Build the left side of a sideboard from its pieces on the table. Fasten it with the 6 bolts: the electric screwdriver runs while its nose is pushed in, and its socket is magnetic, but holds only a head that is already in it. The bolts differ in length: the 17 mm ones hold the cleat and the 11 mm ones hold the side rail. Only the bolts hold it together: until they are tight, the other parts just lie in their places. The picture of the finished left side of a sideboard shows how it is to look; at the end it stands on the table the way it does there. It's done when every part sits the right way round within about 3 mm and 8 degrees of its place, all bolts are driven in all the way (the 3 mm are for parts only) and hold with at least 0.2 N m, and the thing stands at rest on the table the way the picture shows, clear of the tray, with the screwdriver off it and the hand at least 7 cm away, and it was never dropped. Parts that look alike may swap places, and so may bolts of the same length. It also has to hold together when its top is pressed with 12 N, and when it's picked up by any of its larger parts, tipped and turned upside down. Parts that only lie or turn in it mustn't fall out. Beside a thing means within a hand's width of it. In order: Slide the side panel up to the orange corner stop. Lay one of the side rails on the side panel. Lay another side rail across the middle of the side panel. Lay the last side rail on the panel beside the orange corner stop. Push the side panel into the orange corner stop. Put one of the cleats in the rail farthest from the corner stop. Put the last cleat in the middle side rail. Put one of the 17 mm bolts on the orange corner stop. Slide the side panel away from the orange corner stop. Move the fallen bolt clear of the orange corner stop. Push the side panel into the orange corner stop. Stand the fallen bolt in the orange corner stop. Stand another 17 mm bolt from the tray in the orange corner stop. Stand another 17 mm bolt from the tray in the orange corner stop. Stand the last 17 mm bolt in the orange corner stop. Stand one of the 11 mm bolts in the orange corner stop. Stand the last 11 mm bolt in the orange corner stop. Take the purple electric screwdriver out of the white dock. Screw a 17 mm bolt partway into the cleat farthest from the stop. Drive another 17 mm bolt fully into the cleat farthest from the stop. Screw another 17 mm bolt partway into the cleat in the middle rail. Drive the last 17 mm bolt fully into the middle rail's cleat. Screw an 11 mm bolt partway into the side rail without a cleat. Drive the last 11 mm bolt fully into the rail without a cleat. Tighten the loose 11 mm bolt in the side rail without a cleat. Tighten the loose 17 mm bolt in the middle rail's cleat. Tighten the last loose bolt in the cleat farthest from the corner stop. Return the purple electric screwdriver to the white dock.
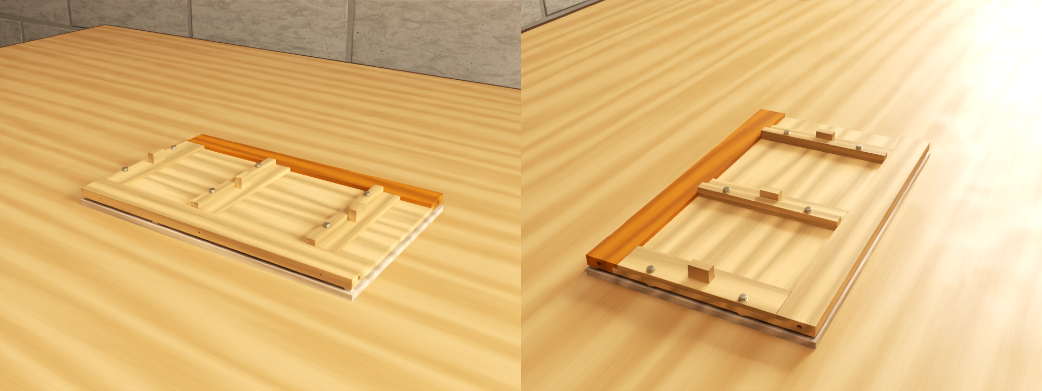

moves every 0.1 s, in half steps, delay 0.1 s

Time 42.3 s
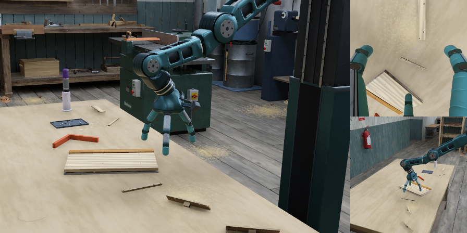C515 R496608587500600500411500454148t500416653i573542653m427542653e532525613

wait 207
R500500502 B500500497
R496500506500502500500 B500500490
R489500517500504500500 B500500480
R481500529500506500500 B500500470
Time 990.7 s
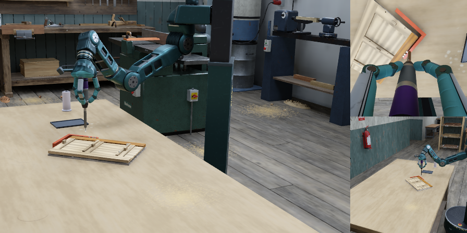C515 R414606705502600496513504599023t500479651i517510651m483510650e450594757

Rt502524487i477476481m515485490
Rt502524487i477476481m515485490
Rt502524487i477476481m515485490
Rt502524487i477476481m515485490
R504496498t502524486i477476480m515485489
R508494492t502524486i477476480m515485489
R513492481t502524487i477476481m515485490
R522492467t502524487i477476481m515485490
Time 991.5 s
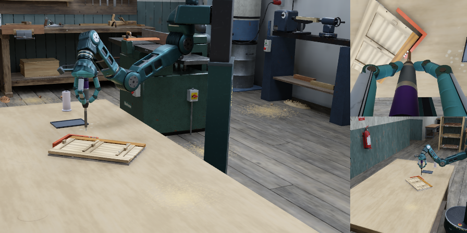C515 R415605704502600496513504599023t500479651i517510651m483510650e451594757

R534492454t502524487i477476481m515485490
R543496444t502524487i477476481m515485490
R545500444t502524486i477476480m515485489
R542506452t502524486i477476480m515485489
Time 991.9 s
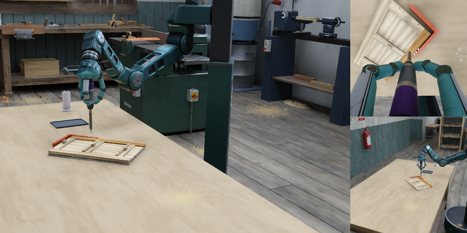C515 R422604694502600496513503599023t500479651i517510651m483510650e455592751

R532508462t502524487i477476481m515485490
R521508477t502524487i477476481m515485490
R511506487t502524487i477476481m515485490
Rt502524487i477476481m515485490
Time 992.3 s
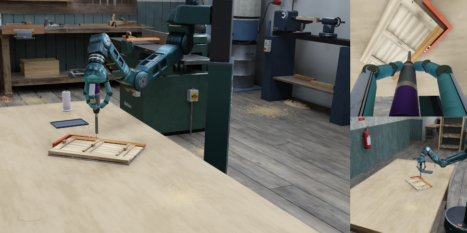C515 R428606687502600496513503599023t500479651i517510651m483510650e460591747

Rt502524486i477476480m515485489
Rt502524486i477476480m515485489
Rt502524487i477476481m515485490
Rt502524487i477476481m515485490
Rt502524487i477476481m515485490
Rt502524487i477476481m515485490
Rt502524486i477476480m515485489
Rt502524486i477476480m515485489
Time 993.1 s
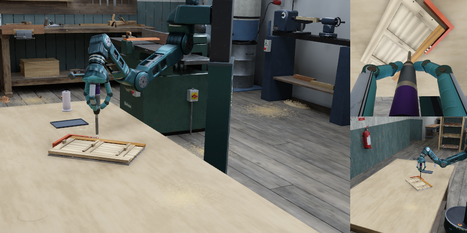C515 R429607687502600496513504599023t500479651i517510651m483510650e460592747

Rt502524487i477476481m515485490
Rt502524487i477476481m515485490
Rt502524487i477476481m515485490
Rt502524487i477476481m515485490
Rt502524486i477476480m515485489
Rt502524486i477476480m515485489
Rt502524487i477476481m515485490
Rt502524487i477476481m515485490
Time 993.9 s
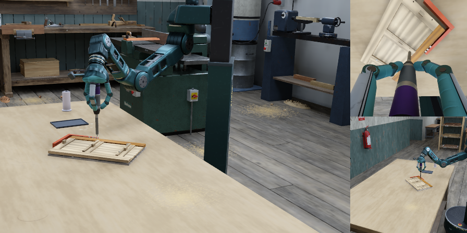C515 R429607687502600496513504599023t500479651i517510651m483510650e460592747

Rt502524487i477476481m515485490
Rt502524487i477476481m515485490
Rt502524487i477476481m515485490
Rt502524486i477476480m515485489
Rt502524486i477476480m515485489
Rt502524487i477476481m515485490
Rt502524487i477476481m515485490
Rt502524487i477476481m515485490
Rt502524487i477476481m515485490
Rt502524487i477476481m515485490
Rt502524487i477476481m515485490
Rt502524487i477476481m515485490
Rt502524487i477476481m515485490
Rt502524487i477476481m515485490
Rt502524487i477476481m515485490
Rt502524487i477476481m515485490
Rt502524487i477476481m515485490
Rt502524487i477476481m515485490
Rt502524487i477476481m515485490
Rt502524487i477476481m515485490
R500500500t502524487i477476481m515485490
R496504498t502524487i477476481m515485490
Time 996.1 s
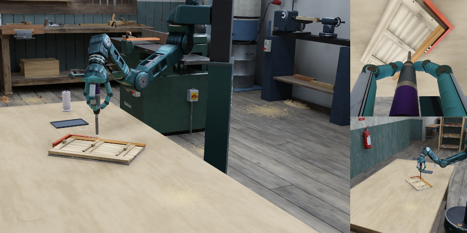C515 R429607687502600496513504599023t500479651i517510651m483510650e460592747

R494508496t502524487i477476481m515484490
R492510496t502524487i477476481m515484490
R494510498t502524486i477476480m515484489
R498510500t502524486i477476480m515484489
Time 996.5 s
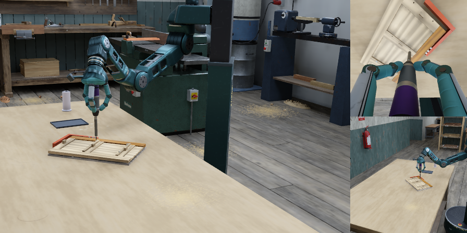C515 R427608686502600496513504599023t500479651i517510651m483510650e460592747

R500510502t502524487i477476481m515484490
R500510502t502524487i477476481m515484490
R502510502t502524487i477476481m515484490
R502508502t502524486i477476480m515484489
